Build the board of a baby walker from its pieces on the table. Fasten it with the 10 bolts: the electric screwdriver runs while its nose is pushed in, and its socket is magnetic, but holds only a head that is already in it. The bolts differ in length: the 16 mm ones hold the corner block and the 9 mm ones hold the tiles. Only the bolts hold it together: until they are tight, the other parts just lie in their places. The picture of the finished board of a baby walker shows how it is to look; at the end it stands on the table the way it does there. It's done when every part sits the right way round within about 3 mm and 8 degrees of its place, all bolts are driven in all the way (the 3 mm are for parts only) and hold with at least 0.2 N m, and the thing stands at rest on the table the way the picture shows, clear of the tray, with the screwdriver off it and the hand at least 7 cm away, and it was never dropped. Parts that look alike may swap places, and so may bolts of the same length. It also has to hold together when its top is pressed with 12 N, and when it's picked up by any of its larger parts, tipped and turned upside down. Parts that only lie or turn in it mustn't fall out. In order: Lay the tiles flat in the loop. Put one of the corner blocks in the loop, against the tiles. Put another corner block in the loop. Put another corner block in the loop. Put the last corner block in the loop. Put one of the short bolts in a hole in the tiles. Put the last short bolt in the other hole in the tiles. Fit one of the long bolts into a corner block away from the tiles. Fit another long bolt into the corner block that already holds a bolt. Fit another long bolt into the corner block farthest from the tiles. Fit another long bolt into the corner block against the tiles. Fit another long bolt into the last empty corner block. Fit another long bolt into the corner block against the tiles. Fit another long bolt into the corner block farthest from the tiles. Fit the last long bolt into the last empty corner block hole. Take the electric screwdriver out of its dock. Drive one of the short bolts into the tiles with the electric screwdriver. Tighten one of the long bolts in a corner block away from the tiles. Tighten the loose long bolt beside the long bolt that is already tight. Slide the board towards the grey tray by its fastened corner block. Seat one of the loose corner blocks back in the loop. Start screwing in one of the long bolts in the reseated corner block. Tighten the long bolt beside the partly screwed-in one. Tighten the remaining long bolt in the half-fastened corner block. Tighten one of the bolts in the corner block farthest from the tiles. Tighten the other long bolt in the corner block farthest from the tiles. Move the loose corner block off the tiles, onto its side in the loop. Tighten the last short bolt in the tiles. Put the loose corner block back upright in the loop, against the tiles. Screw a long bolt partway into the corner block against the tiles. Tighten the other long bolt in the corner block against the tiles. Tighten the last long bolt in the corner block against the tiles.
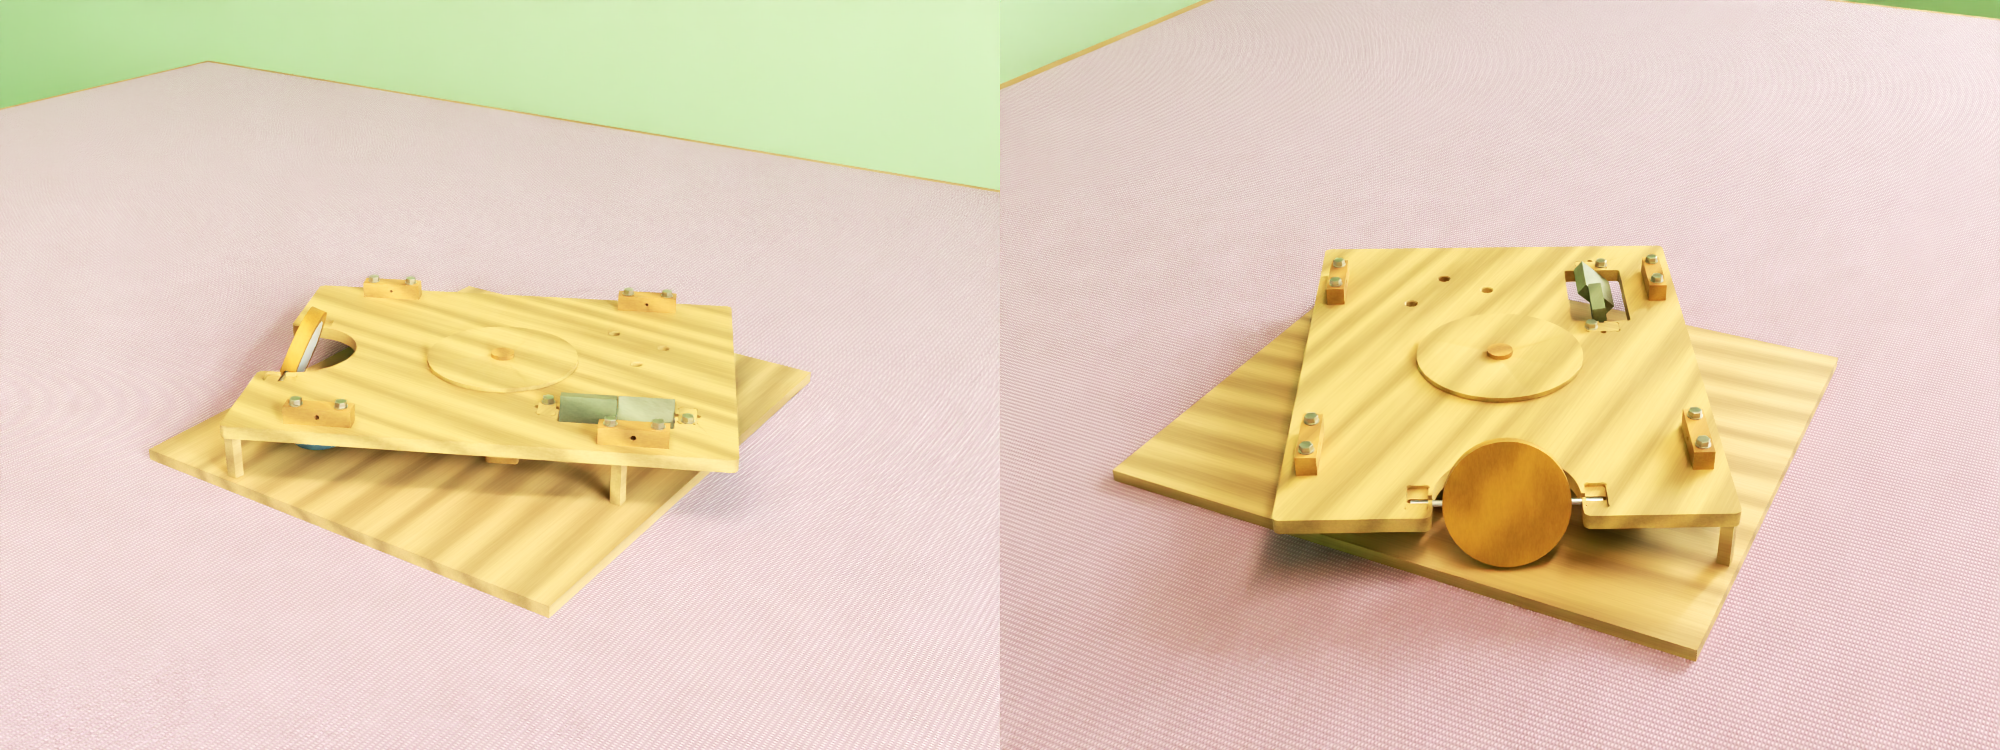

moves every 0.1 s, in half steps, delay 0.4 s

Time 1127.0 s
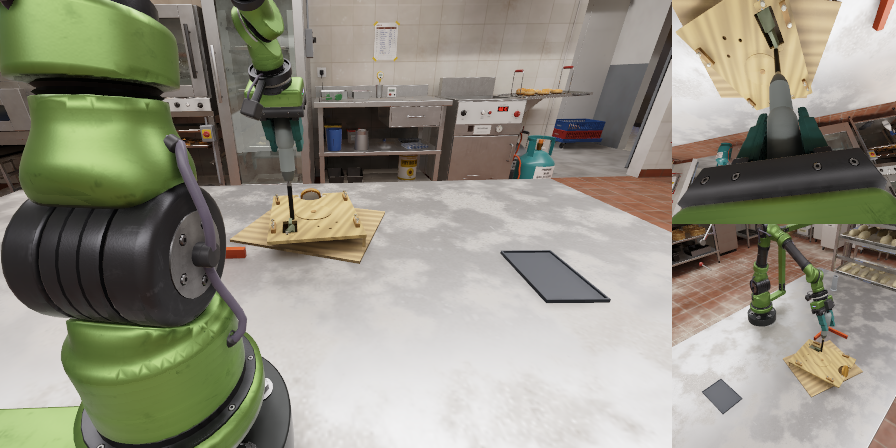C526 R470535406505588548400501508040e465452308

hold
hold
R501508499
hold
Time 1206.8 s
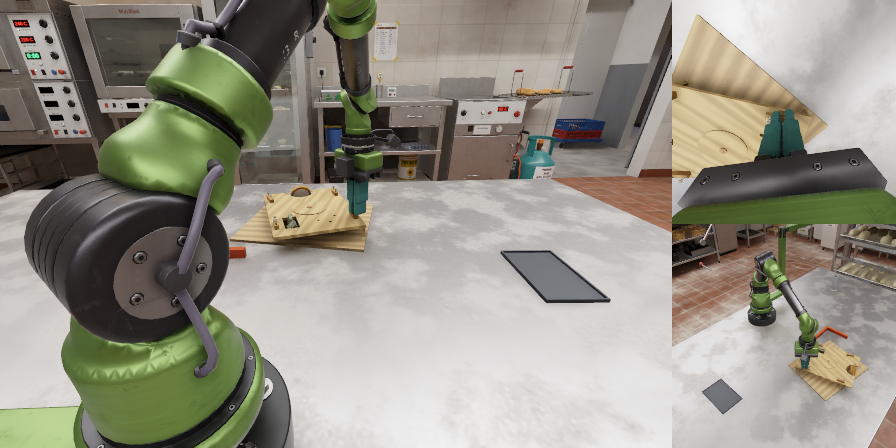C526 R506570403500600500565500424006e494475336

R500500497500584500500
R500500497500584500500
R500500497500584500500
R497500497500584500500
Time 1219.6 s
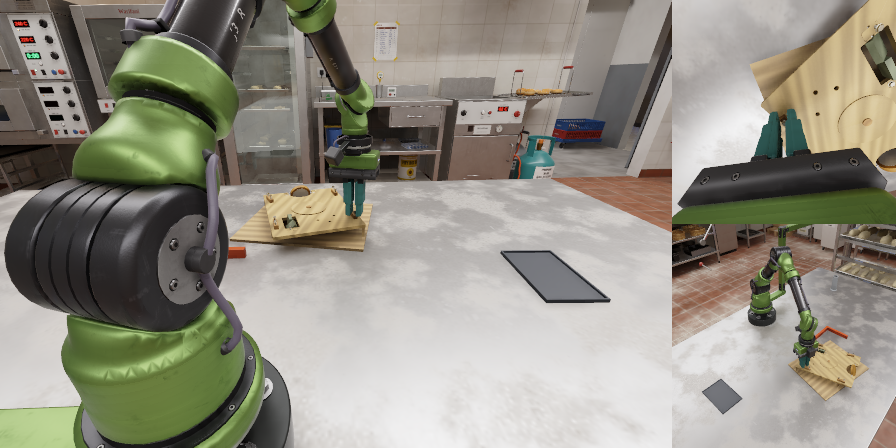C526 R504570401501600500402501521011e477471341

R506500503500416500500
R504500501500416500500
R504500501499418499500
R503500503499418499500
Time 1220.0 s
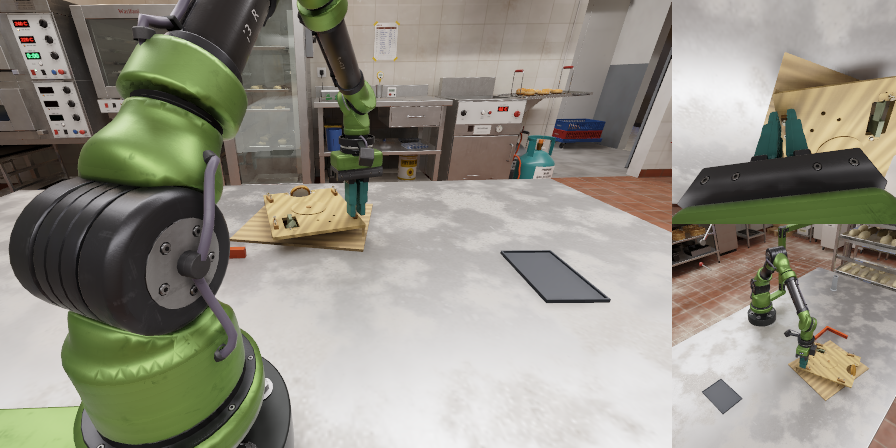C526 R505570401501600500408501461011e482471339

R503502503500416500500
R500500503499416501500
R502500504500416500500
R500500506500416500500
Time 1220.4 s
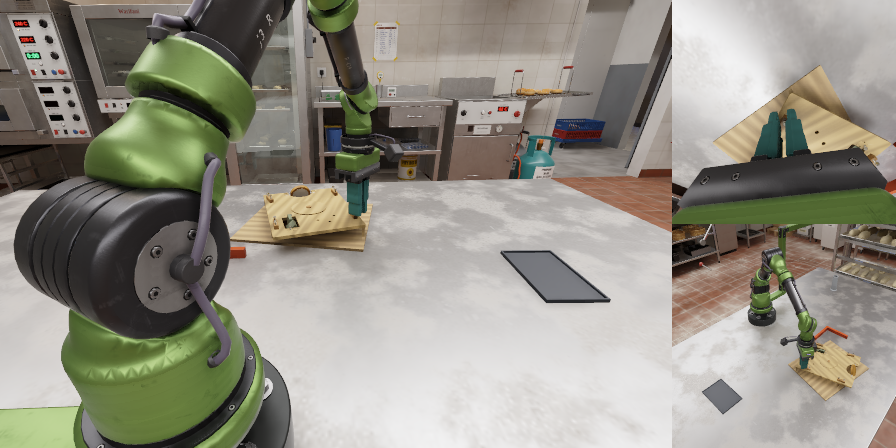C526 R506570402501600500447501415011e486472338

R500500506500416500500
R499500504500418500500
R499502501500430500500
R497502500500446500500
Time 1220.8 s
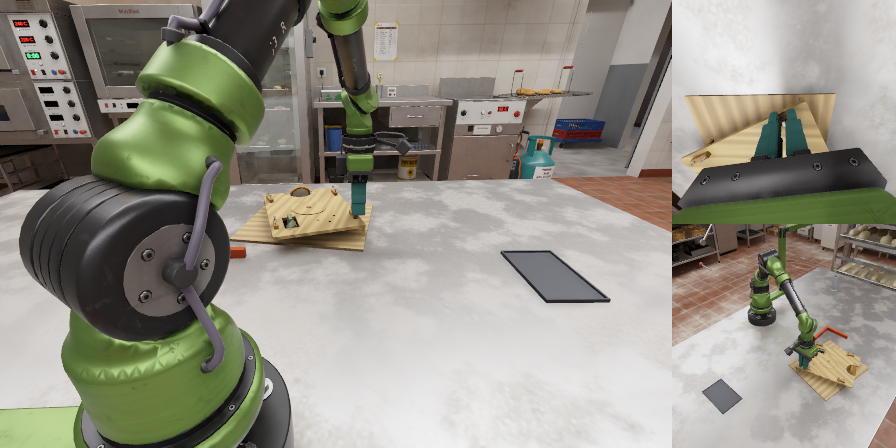C526 R506570402500600500507500400011e490473337

R497500500500468500500
R500500500500488500500
R500500500500498500500
hold
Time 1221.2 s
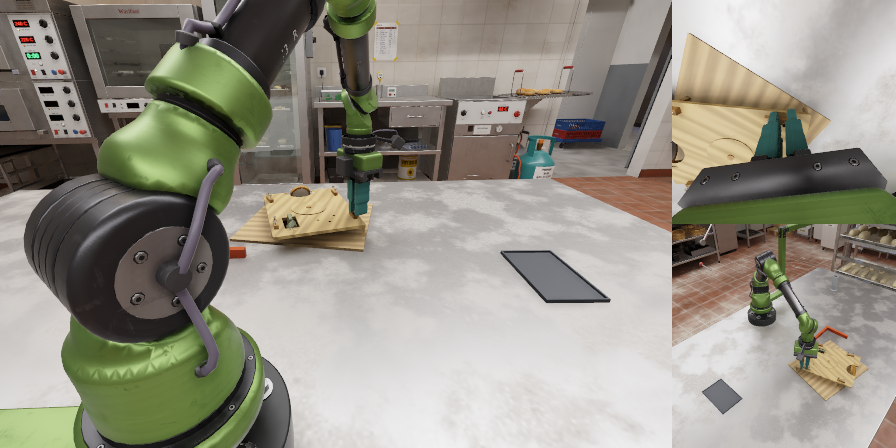C526 R506570403500600500554500416011e494474336

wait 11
R500500500500500500497
hold
R500500500500500500508
R500500500500500500497
hold
hold
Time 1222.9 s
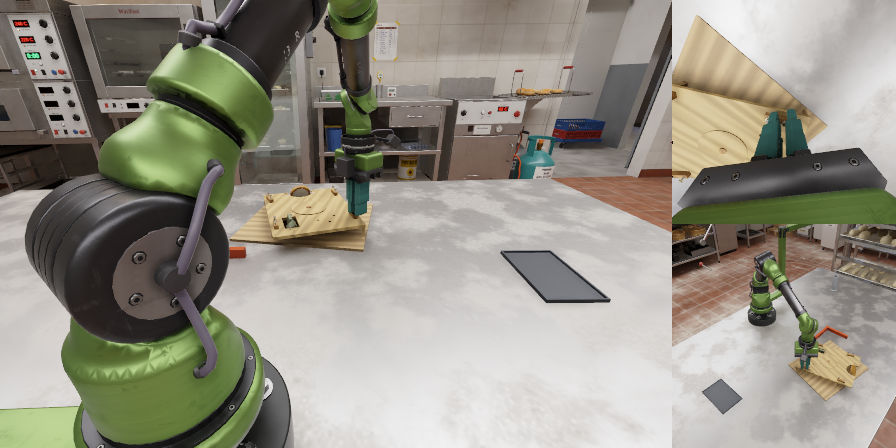C526 R506570403500600500566500424011e495475336

R500500500500500500497
hold
R500500500500508500500
R501500499500524500500
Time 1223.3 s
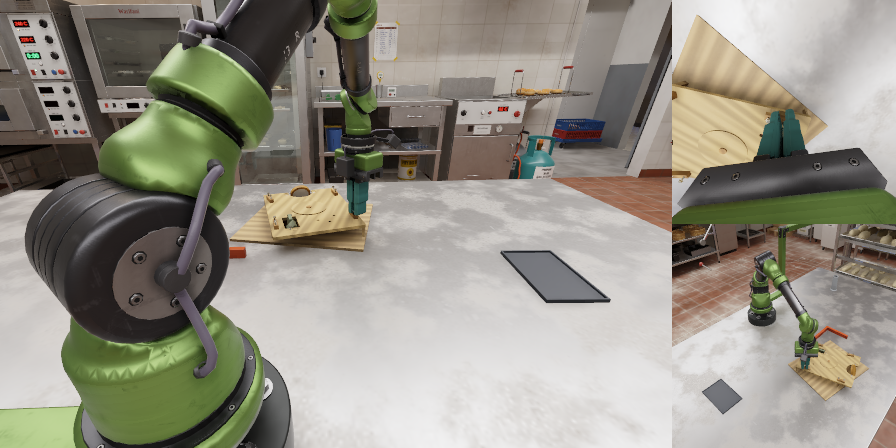C526 R506570403500600500566500424010e495475336

R501500499500544500500
R501500499500564500500
R501500496500578500500
R501500496500584500500
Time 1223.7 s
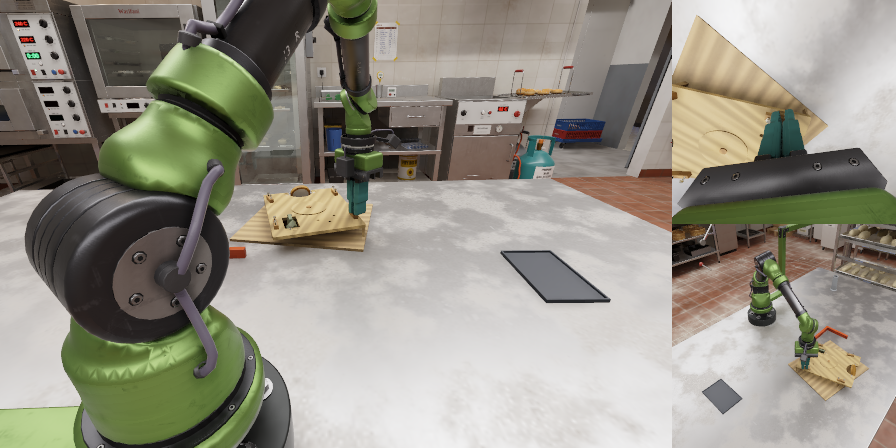C526 R506570403500600500564500423006e495475336

R501500496500584500500
R501500496500584500500
R500500497500584500500
R498500496500582500500
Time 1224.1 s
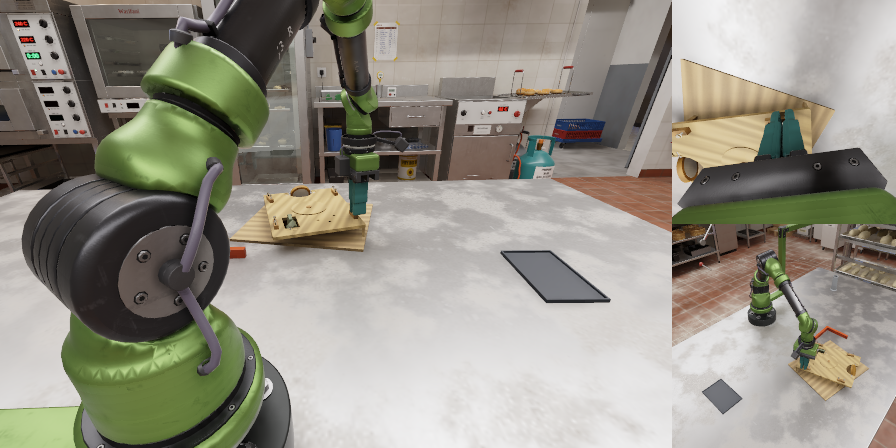C526 R506570403500600500526500403006e492474337

R498500496500582500500
R498500496500584500500
R497500497499584499500
R496500496499584499500
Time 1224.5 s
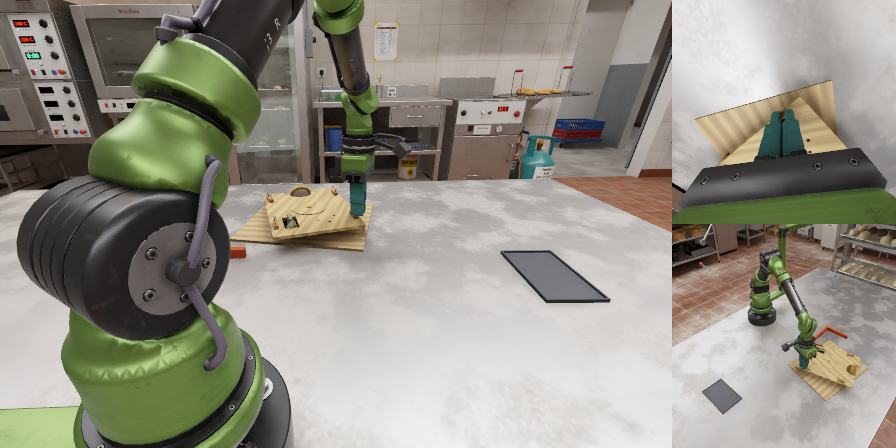C526 R506570402500600500464500407006e488472338

R494500497500584500500
R496500499500584500500
R496500499500584500500
R497498500500582500500
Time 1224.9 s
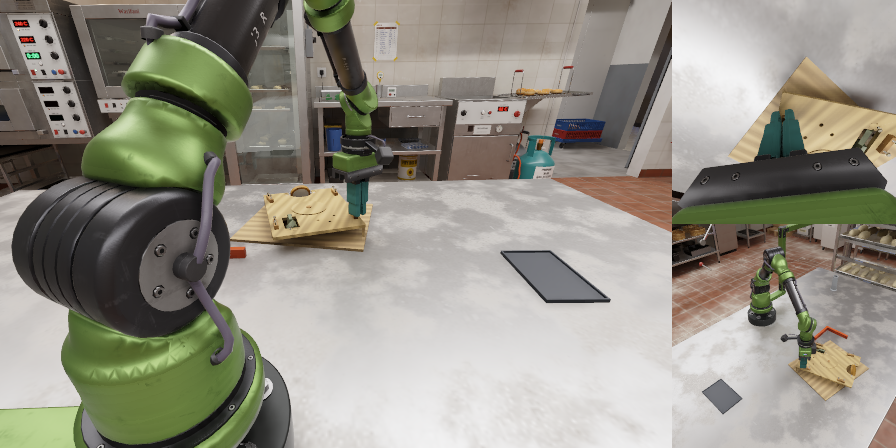C526 R505570401500600500417500444006e484472339

R496498502500582500500
R496498502500584500500
R496498502500584500500
R496498504500584500500
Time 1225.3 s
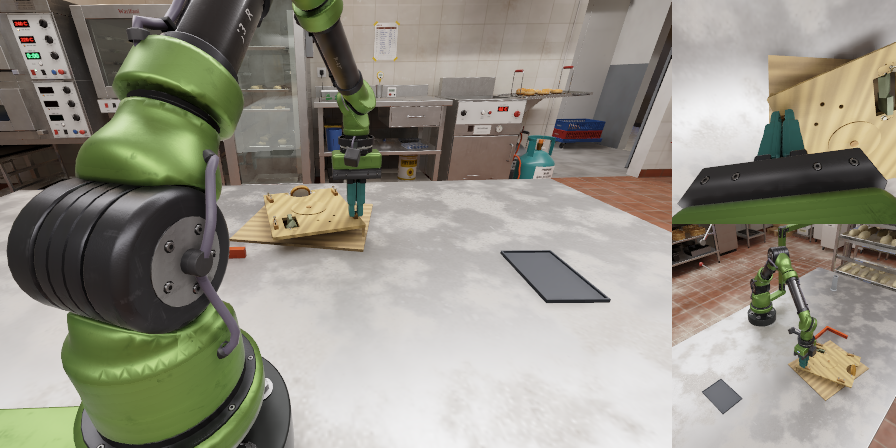C526 R505570401501600500400501503006e479471340

R496500504500584500500
R496500504501584499500
R497500503501582499500
R499500504501582501500
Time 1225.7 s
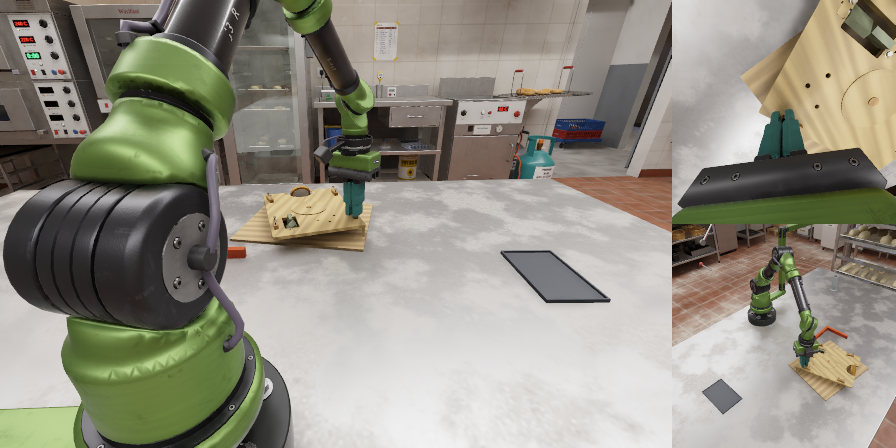C526 R504570401500600499420501560006e475472342

R499500504501576501500
R499500504500560500500
R500500503500540500505
R500500503500518500500
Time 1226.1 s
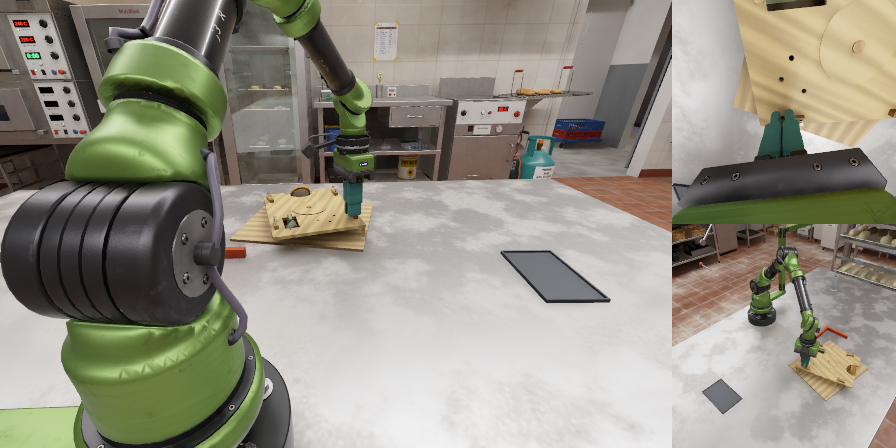C526 R503570402501600500469501595006e470473344

hold
hold
R500500500
hold
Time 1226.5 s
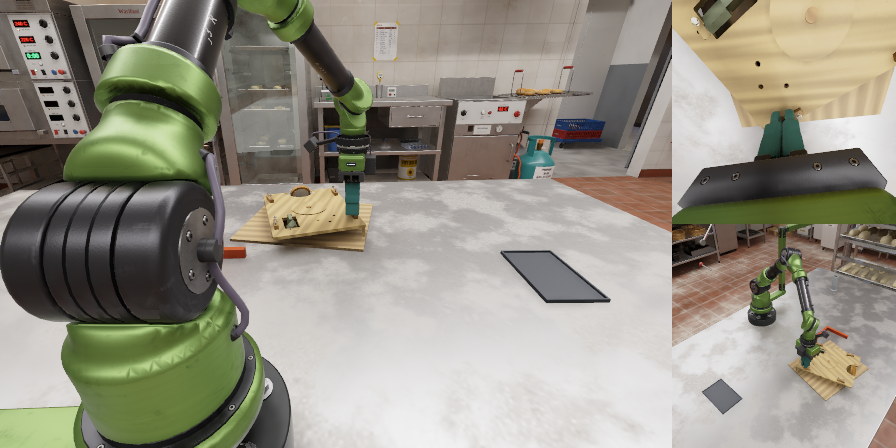C526 R503570402500600500514500599006e467474345

R501500499500492500500
R500498497500476500500
R500496497500456500500
R498498496500434500500
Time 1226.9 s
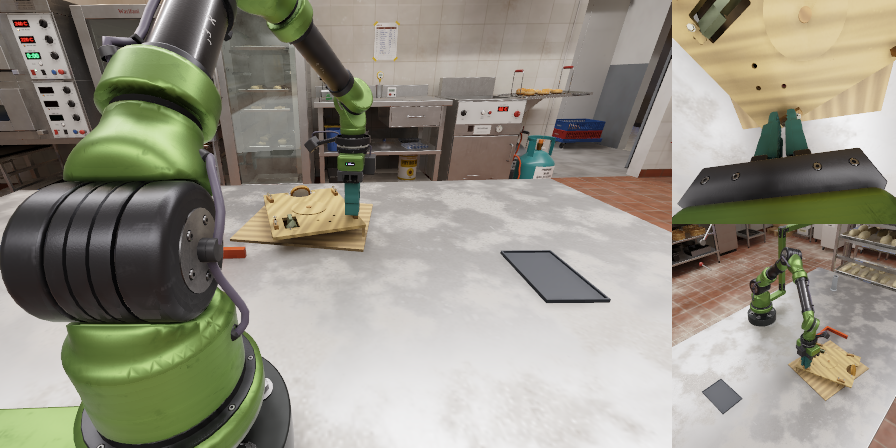C526 R503570403500600500516500599011e467475346

R498500496500422500500
R501500496500418500500
R504500496500416500500
R504500496500416500500
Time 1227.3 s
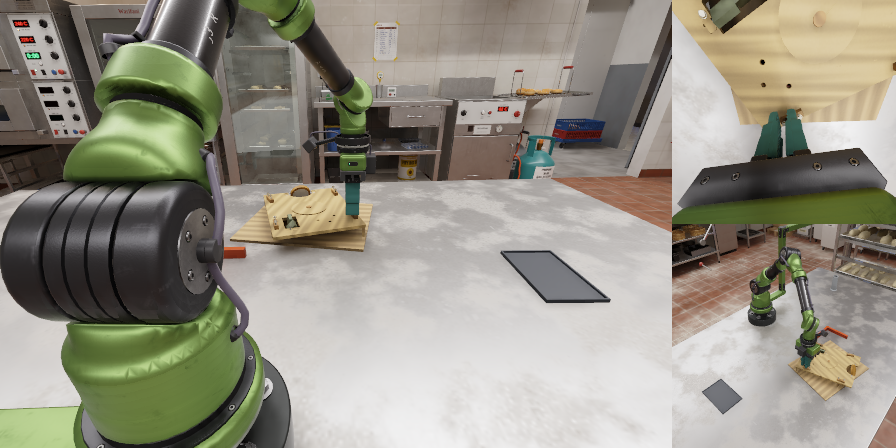C526 R503570402500600500498500600011e468474345

R503500497500416500500
R501500499500416500500
R504500498499418499500
R504500498499418499500
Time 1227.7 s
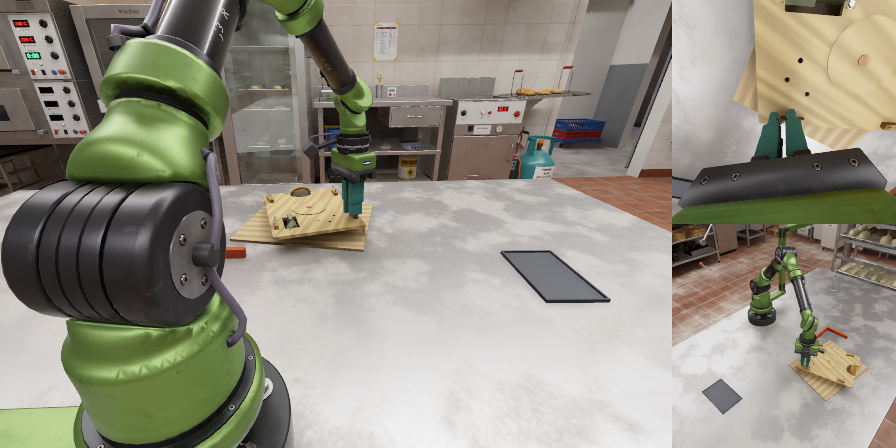C526 R503570401500600500443500582011e473472342

R506500500500416500500
R506500500500416500500
R506500500500416500500
R504500501500416500500
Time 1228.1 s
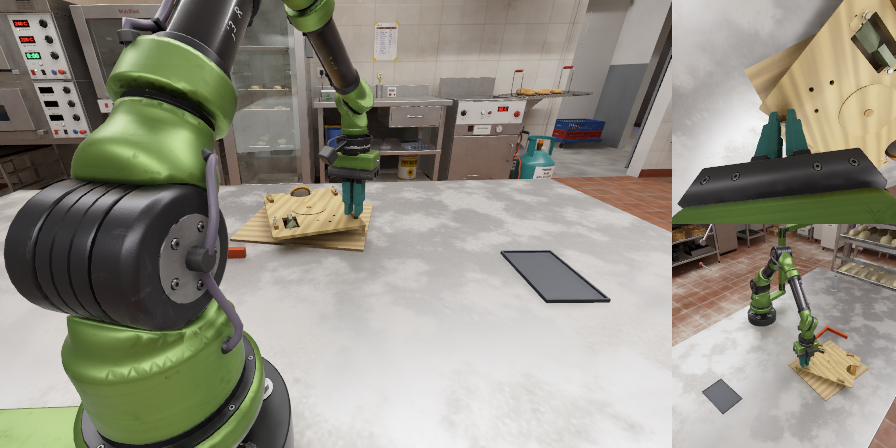C526 R504570401501600500406501534011e477471341

R503500503500416500500
R502500504500418500500
R504500504499418499500
R504500504499416499500
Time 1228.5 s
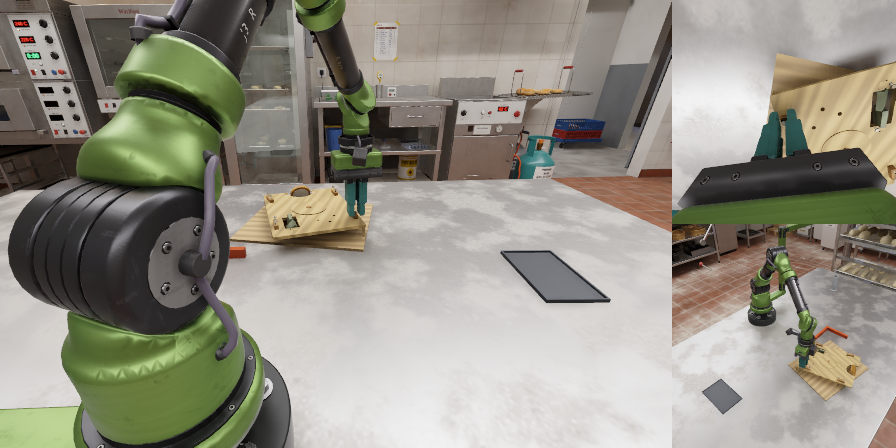C526 R505570401501600500404501473011e482471339

R502502504500416500500
R500502503499416501500
R500500503500416500500
R500500503500416500500
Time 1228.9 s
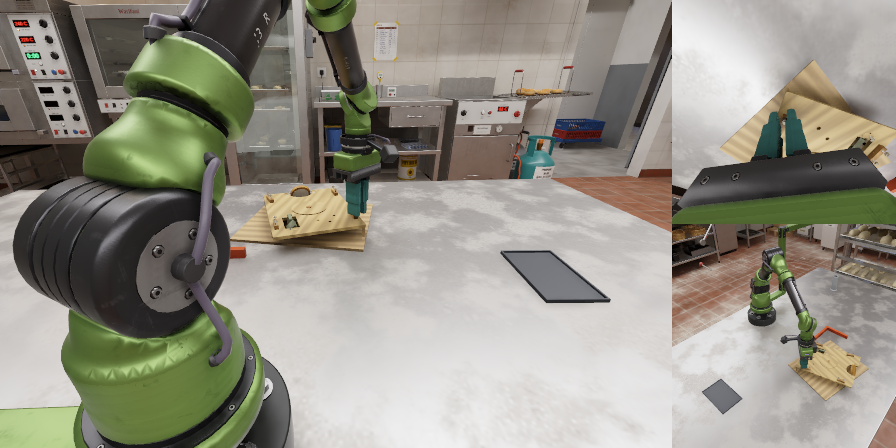C526 R506570401501600500437501422011e486472338

R499500504500418500500
R499500504500418500500
R499500504500424500500
R497500503500440500500
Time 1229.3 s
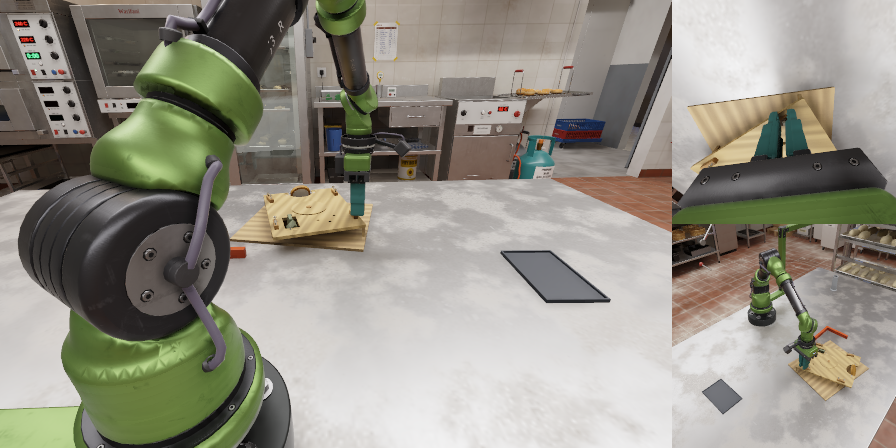C526 R506570402500600500494500400011e490473337

R499500501500460500500
hold
R500500500500496500500
hold
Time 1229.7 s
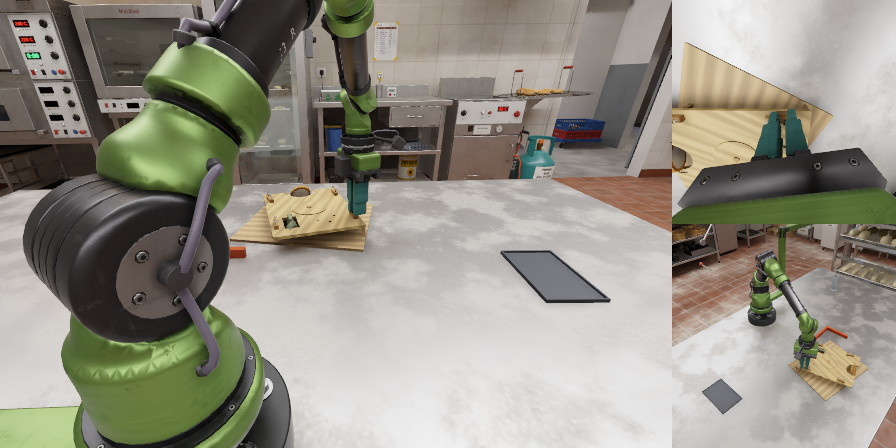C526 R506570403500600500551500414011e494474336

hold
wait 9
R500500500500500500497
hold
hold
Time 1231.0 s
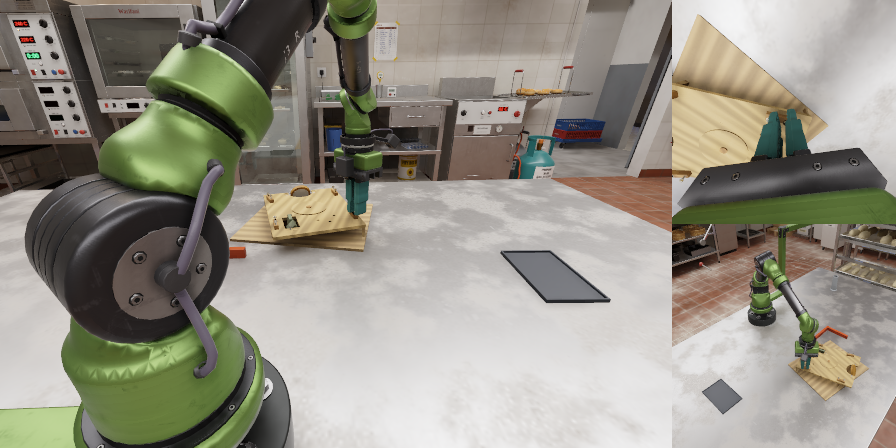C526 R505570403500600500566500425011e495475336

hold
hold
R499500501500500500497
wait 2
R499500501500500500508
R500500500500510500500
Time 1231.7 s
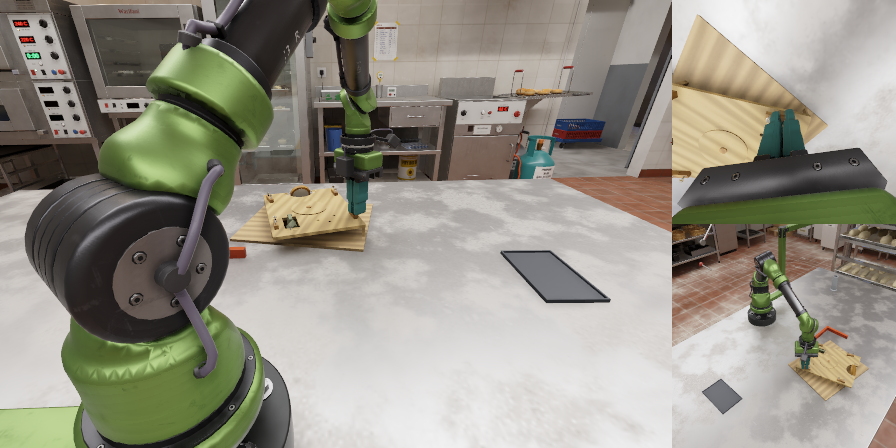C526 R506570403500600500566500424006e495475336

R500500500500528500500
R501500499500548500500
R503500497500568500500
R501500496501580501500
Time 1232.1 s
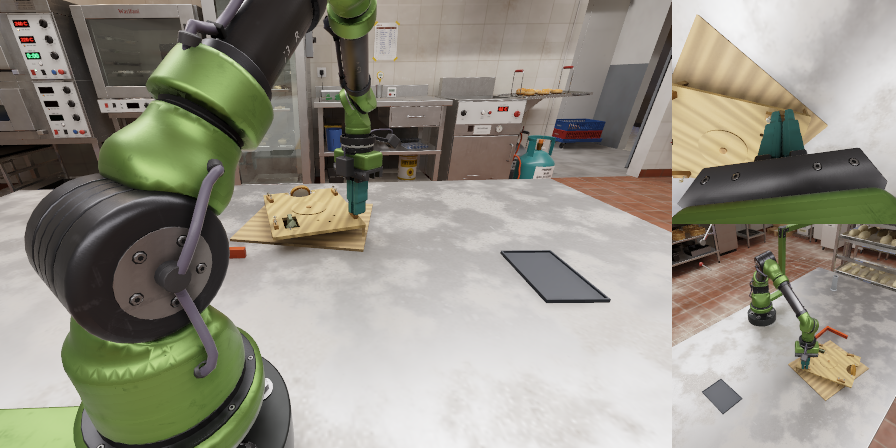C526 R506570403500600500565500424006e495475336

R501500496500584500500
R501500496500584500500
R501500496500584500500
R501500496500584500500
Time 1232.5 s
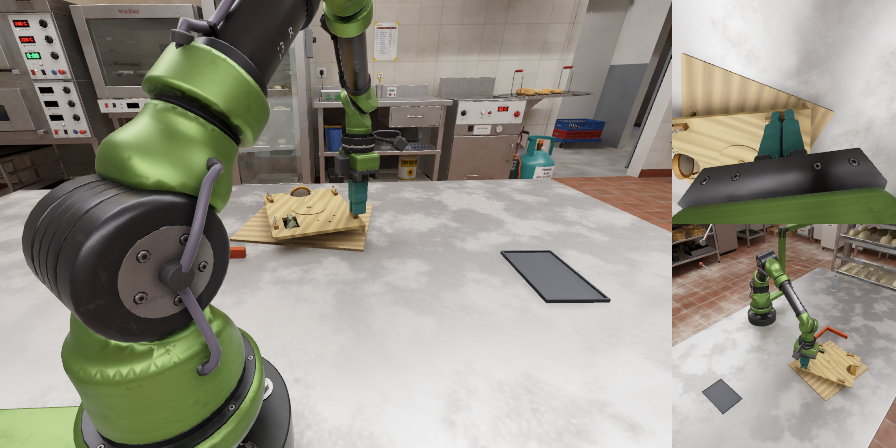C526 R506570403500600500530500405006e493474337

R500500494499584499500
R498500496499584499500
R498502496500582500500
R497502497500582500500
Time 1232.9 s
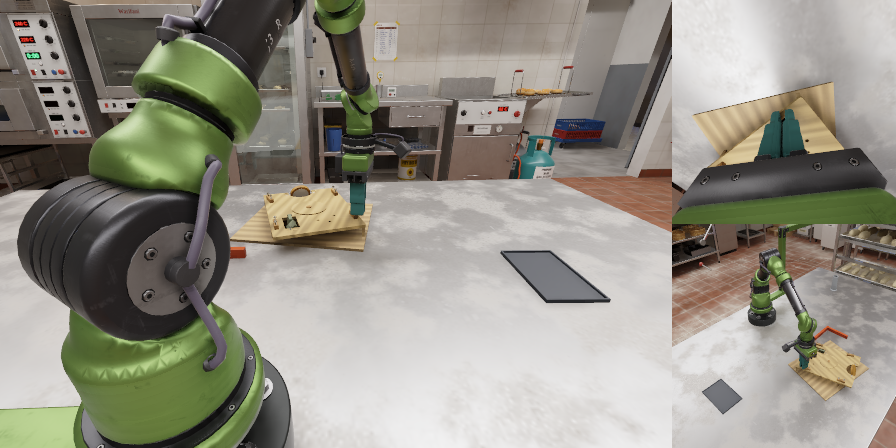C526 R506570402500600500469500405006e489473337

R496502496500584500500
R494502497500584500500
R494502497500584500500
R494500497499584501500
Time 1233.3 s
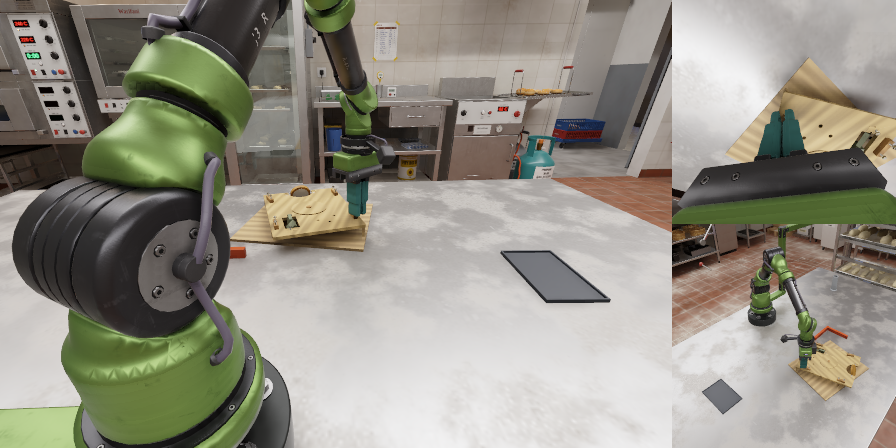C526 R506570401500600500420500440006e485472338

R496500499499584501500
R496500499500584500500
R496500502500584500500
R496500502500582500500
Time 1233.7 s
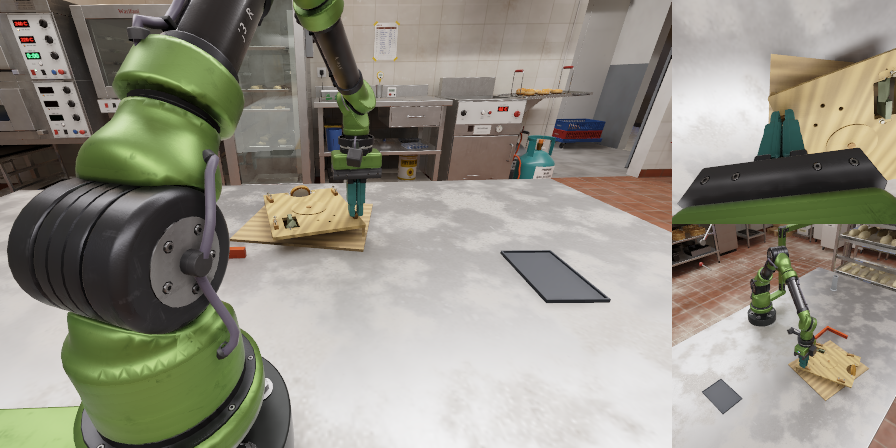C526 R505570401501600500400501490006e480471339

R497500503500582500500
R497500503500584500500
R497500503500584500500
R499500504500584500500
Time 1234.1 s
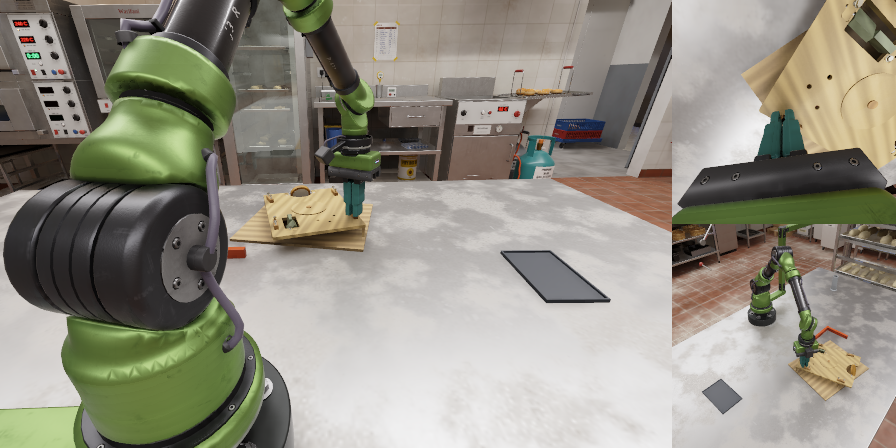C526 R504570401500600500418500557006e476471341

R499500504500584500500
R499500504500572500500
R500500503500556500514
R500500503501534501505
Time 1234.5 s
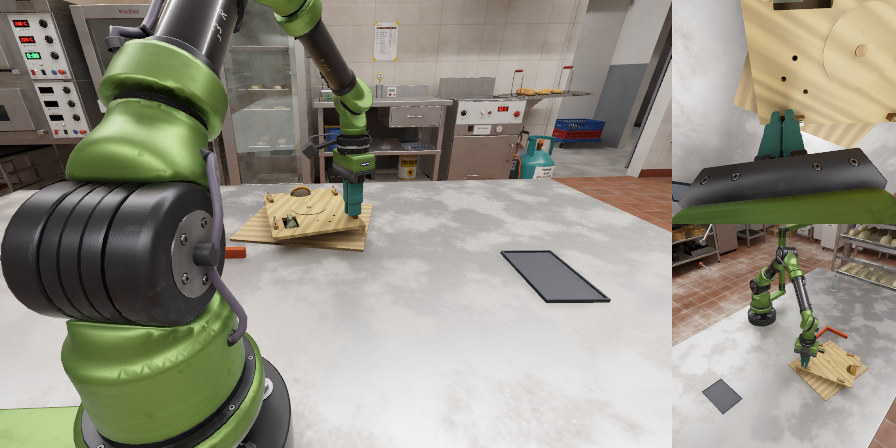C526 R503570402501600500465500594006e471472343

hold
R501500501501502499500
hold
R499498499500490500500
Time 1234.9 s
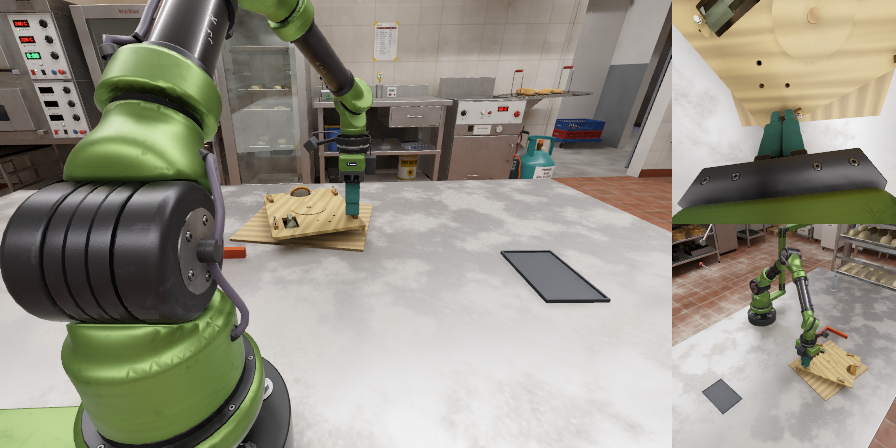C526 R503570402500600499510501600006e467474345

R498498496499472501500
R498498496500450500500
R500500497500430500500
R500502497500420500500
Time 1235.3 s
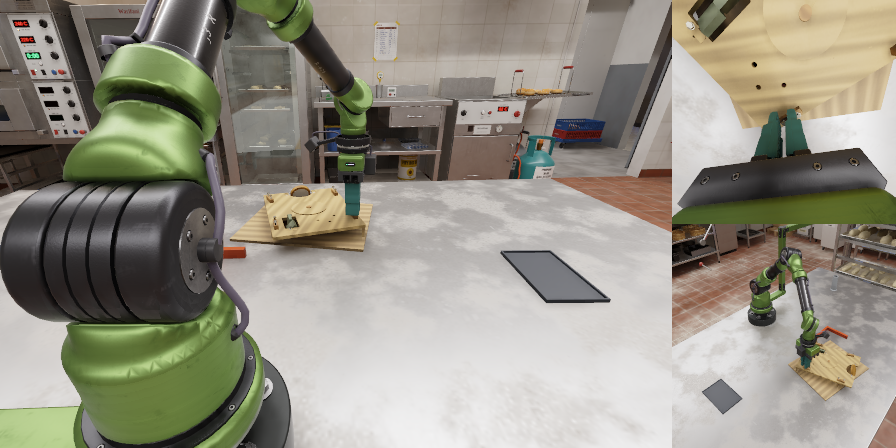C526 R503570402501600500515500599011e467474345

R504500496500418500500
R504500496500416500500
R506498497499416499500
R504500498499416499500
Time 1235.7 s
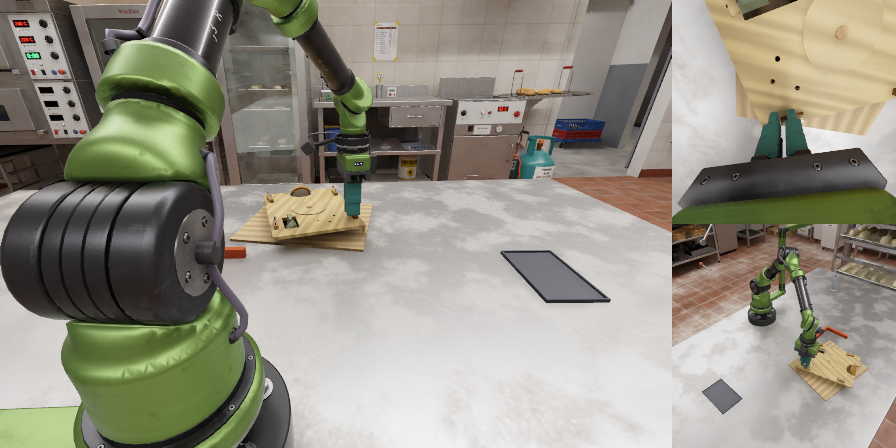C526 R503570402500600500474500597011e469473344

R504500498500416500500
R504500498500416500500
R503500500500418500500
R503500500500418500500
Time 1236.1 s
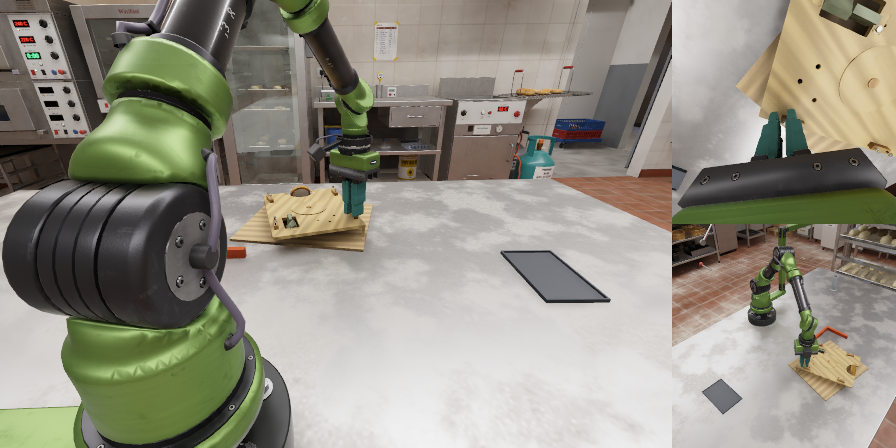C526 R504570401501600500423501564011e474472342

R504500501500416500500
R504500501500416500500
R504500501500416500500
R504500501499416499500
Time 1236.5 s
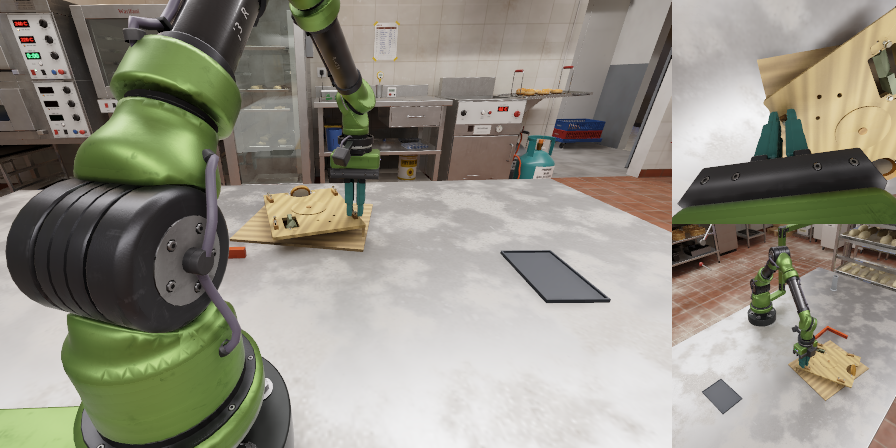C526 R505570401501600500400501508011e479471340

R503500503499418499500
R503500503500418500500
R503500503500416500500
R503500503500416500500
